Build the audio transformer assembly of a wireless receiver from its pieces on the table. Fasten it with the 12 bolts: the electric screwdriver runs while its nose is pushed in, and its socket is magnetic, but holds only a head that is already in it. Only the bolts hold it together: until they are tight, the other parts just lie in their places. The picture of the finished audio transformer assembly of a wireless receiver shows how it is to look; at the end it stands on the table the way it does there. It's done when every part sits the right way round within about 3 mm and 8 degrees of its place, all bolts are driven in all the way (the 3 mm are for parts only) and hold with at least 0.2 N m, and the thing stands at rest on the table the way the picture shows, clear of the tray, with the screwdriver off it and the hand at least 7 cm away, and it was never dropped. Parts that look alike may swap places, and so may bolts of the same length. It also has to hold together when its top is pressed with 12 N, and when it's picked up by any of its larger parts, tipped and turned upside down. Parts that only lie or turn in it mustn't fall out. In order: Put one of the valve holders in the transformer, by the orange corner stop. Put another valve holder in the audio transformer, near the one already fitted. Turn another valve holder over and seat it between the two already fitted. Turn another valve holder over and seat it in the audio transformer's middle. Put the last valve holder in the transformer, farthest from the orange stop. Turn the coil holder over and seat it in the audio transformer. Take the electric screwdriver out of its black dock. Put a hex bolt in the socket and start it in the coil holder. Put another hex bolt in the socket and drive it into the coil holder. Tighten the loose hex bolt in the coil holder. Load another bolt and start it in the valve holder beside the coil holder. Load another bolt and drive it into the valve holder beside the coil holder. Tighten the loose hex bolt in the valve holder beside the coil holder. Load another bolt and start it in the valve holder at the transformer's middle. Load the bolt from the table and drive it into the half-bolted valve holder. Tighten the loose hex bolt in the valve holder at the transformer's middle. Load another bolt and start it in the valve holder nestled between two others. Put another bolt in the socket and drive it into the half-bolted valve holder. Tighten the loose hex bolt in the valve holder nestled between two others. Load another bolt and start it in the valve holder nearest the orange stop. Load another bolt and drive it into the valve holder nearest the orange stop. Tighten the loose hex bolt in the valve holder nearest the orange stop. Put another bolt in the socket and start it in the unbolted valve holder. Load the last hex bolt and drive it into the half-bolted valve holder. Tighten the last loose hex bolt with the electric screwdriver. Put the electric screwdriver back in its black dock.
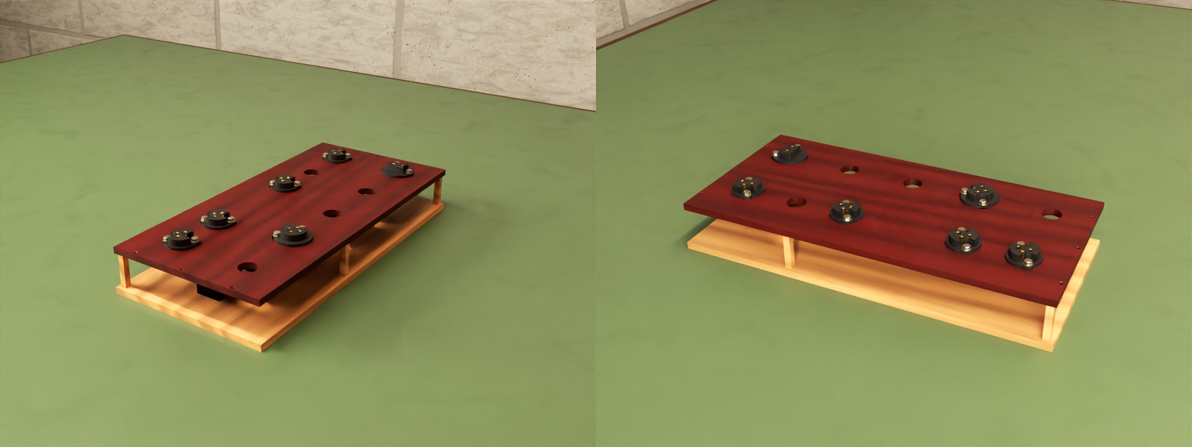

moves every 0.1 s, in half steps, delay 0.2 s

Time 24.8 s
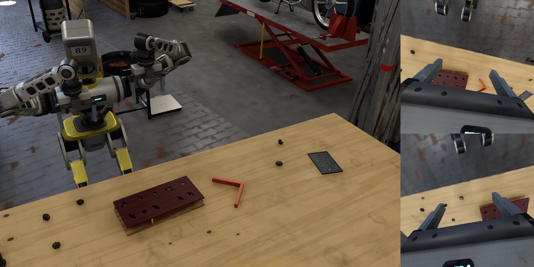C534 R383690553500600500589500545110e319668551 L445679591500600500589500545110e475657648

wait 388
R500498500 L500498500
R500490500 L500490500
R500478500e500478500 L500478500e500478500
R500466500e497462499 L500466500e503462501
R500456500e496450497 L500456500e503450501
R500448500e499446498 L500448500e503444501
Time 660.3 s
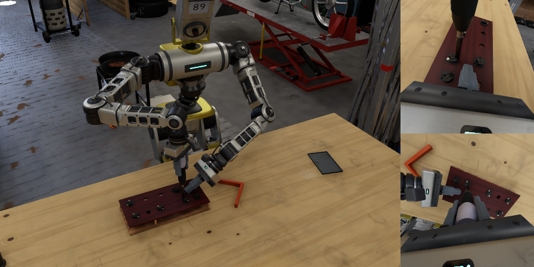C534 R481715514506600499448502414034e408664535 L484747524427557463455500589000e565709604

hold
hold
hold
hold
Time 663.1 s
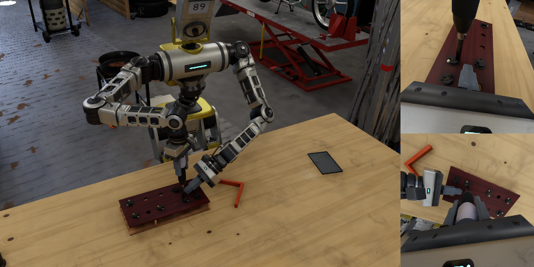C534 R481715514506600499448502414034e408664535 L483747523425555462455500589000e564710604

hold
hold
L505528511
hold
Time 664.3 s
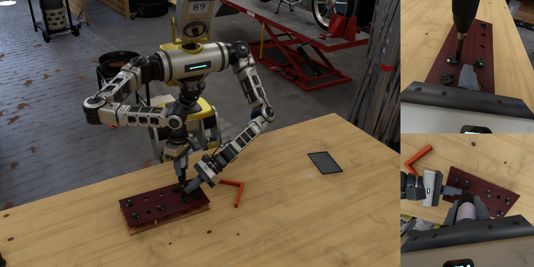C534 R481715514506600499448502414034e408664535 L483747523425555462455500589000e565709603

R497492504
hold
R497490504
R498488505
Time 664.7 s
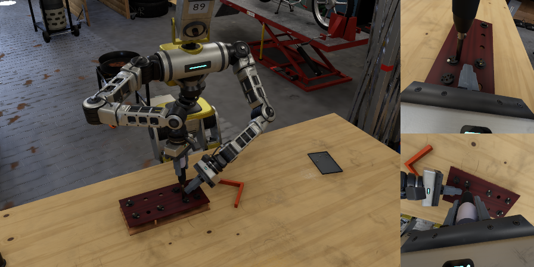C534 R481715514506600499449502414034e408664535 L483747523425555462455500589000e565709603

R498486505
R498484505
hold
R497482504
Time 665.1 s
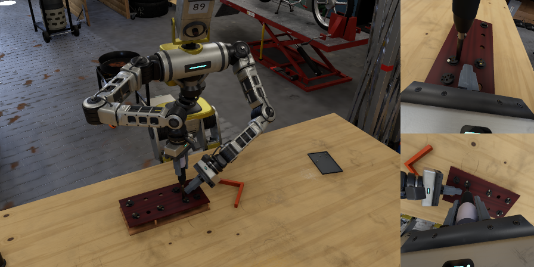C534 R481715514506600498448502414034e408664535 L483747523425555462455500589000e565709603

hold
R499480503
R499478503
hold
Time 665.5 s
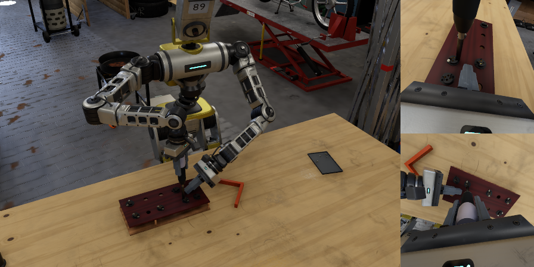C534 R481715514506600499449502414034e408664535 L483747523425555462455500589000e565709603

R497476504
R498474505
R498472505
R497496504500500500500
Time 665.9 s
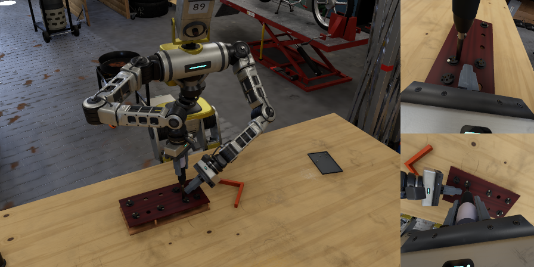C534 R481715514506600499449502414034e408664535 L483747523425555462455500589000e565709603

hold
R499494503
hold
hold
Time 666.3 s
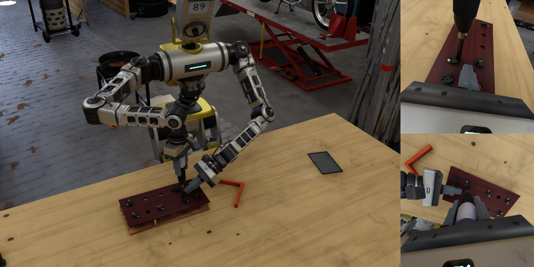C534 R481715514506600499448502414034e408664535 L483747523425555462455500589000e565709603

hold
hold
hold
hold
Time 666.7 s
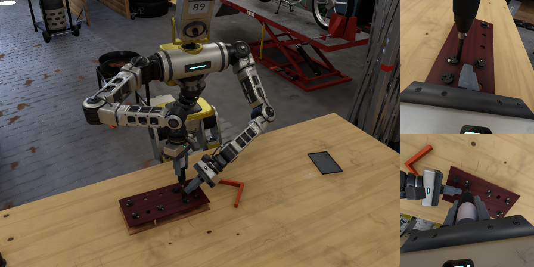C534 R481715514506600499448502414034e408664535 L483747523425555462455500589000e565709603

hold
hold
hold
hold
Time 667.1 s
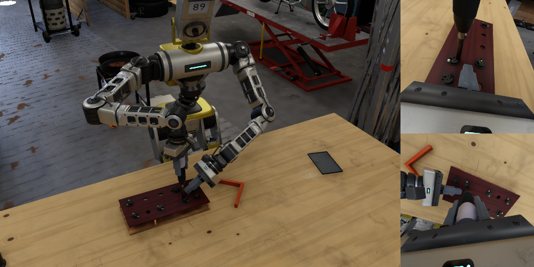C534 R481715514506600499448502414034e408664535 L483747523425555462455500589000e565709603

hold
hold
hold
hold
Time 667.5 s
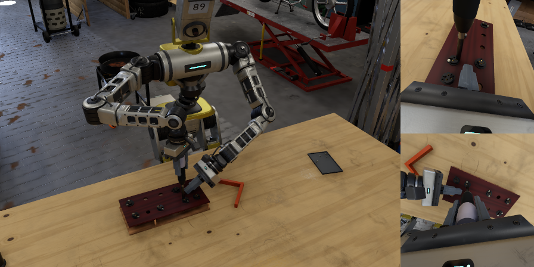C534 R481715514506600499448502414034e408664535 L483747523425555462455500589000e565709603

hold
hold
hold
hold
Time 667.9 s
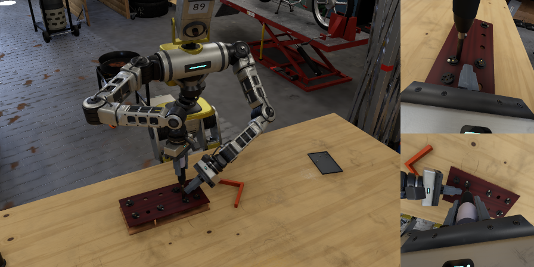C534 R481715514506600499448502414034e408664535 L483747523425555462455500589000e565709603

hold
hold
hold
hold
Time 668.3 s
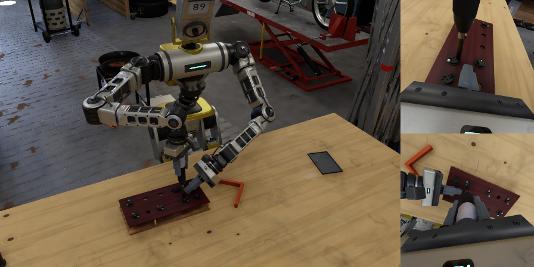C534 R481715514506600499448502414034e408664535 L483747523425555462455500589000e565709603

hold
hold
hold
hold
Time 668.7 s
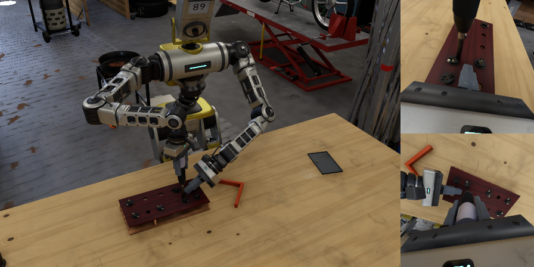C534 R481715514506600499448502414034e408664535 L483747523425555462455500589000e565709603

hold
hold
hold
hold
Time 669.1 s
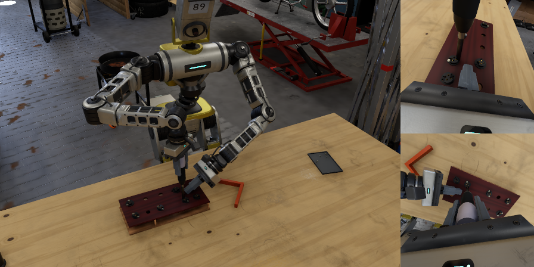C534 R481715514507600499448502414034e408664535 L483747523425555462455500589000e565709603

hold
hold
hold
hold
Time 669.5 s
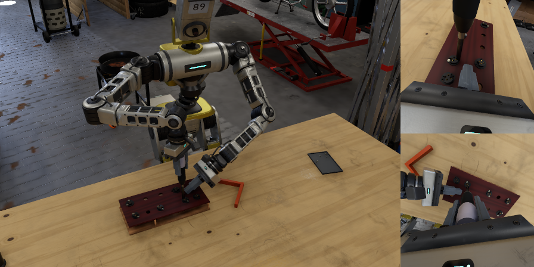C534 R481715514507600499448502414034e408664535 L483747523425555462455500589000e565709603

R498496505
hold
hold
hold
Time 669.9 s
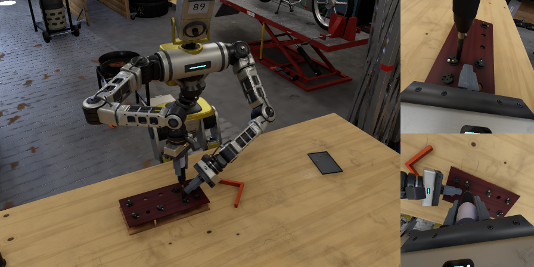C534 R481715514507600499448502414034e408664535 L483747523425555462455500589000e565709603

hold
hold
hold
hold
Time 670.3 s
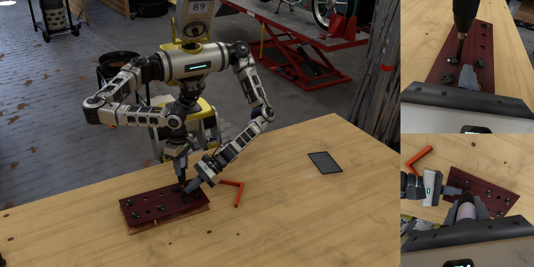C534 R481715514507600499448502414034e408664535 L483747523425555462455500589000e565709603

hold
hold
hold
hold
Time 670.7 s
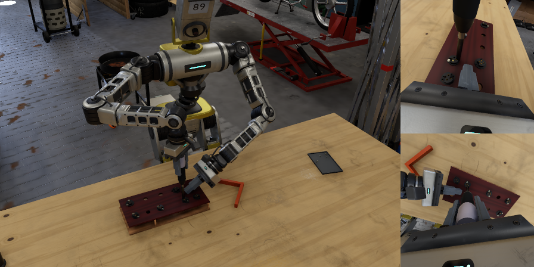C534 R481715514507600499448502414034e408664535 L483747523425555462455500589000e565709603

hold
hold
hold
hold
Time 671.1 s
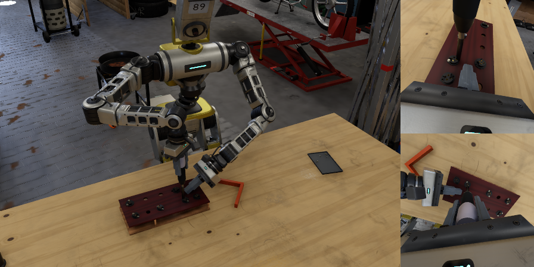C534 R481715514507600499448502414034e408664535 L483747523425555462455500589000e565709603

hold
hold
hold
hold
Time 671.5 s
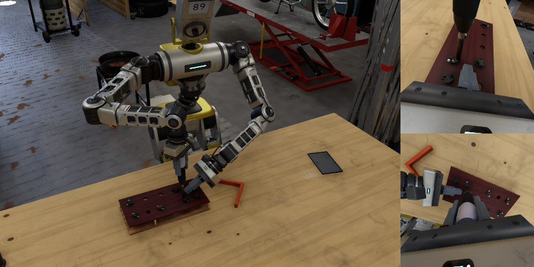C534 R481715514507600499448502414034e408664535 L483747523425555462455500589000e565709603

R497492504501498502500
R499490503501496502500
R499488503502494504500
R501488502503492505500
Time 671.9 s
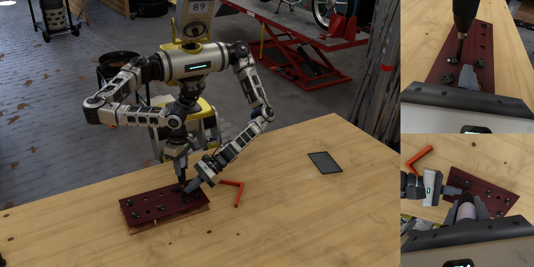C534 R481715514507600499449502414034e408664535 L483747523425555462455500589000e565709603

R502488504500498504500
R499488507498504505500
R498486510497508504500
R497486508496510502500
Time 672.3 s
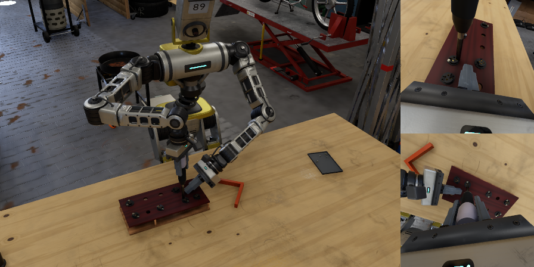C534 R481715514505600499451502413034e409664535 L483747523425555462455500589000e565709603

R495486507497510499500
R494486505499510498500
R493486504499504498500
R495486503502500499500
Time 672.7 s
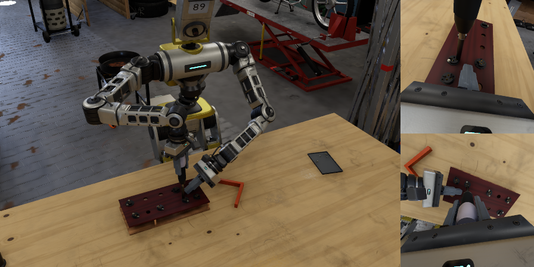C534 R481715515506600497446501416034e408664535 L483747523425555462455500589000e565709603

R496486500504496500500
R497486499504490500500
R500486500504488503500
R501486502502490504500 L503526510
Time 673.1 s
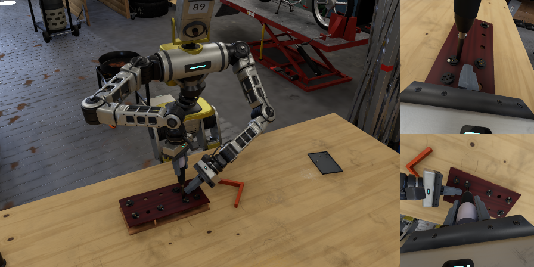C534 R480715514508600499447503415034e406664536 L483747523425555462455500589000e565709603

R501486502502494504500
R502486504501496506500
R503486505499500507500
R502486508496504504500
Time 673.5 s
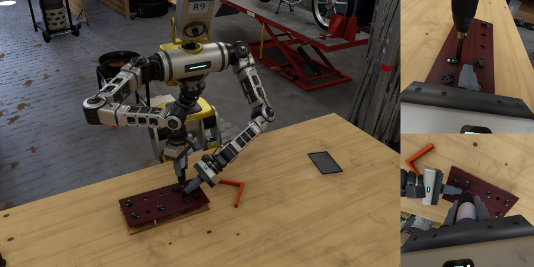C534 R481715514506600500452503412033e408664535 L483747523426555462455500589000e565709603

R498484510496508502500
R497484508496512502500
R495484507497512499500
R495484507497508499500
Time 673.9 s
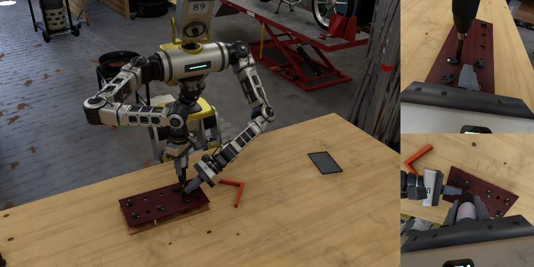C534 R481715515505600498449501414034e409664535 L483747523426555462455500589000e565709603

R496484504500502500500
R496484500503496501500
R498484501504494503500
R501486502502494504500
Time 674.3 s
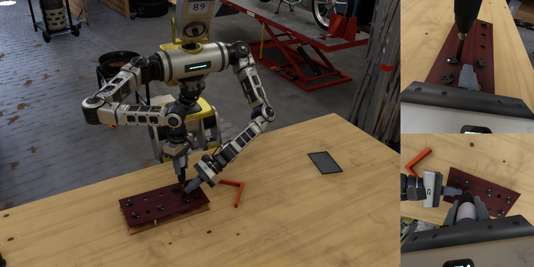C534 R481715515507600497446501416034e407664536 L483747523426555462455500589000e565709603

hold
hold
hold
hold
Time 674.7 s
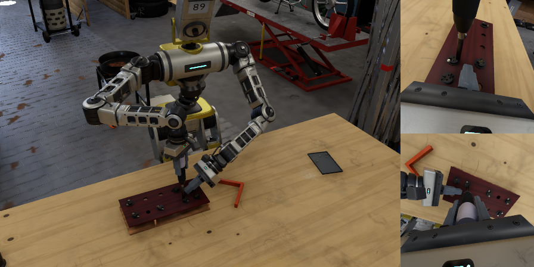C534 R481715514507600499448502414034e408664535 L483747523426555462455500589000e565709603

hold
hold
hold
hold
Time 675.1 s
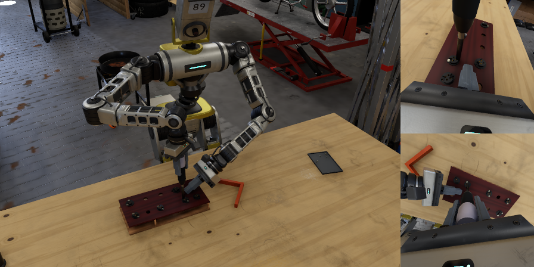C534 R481715514507600499448502414034e408664535 L483747523426555462455500589000e565709603

hold
hold
hold
hold
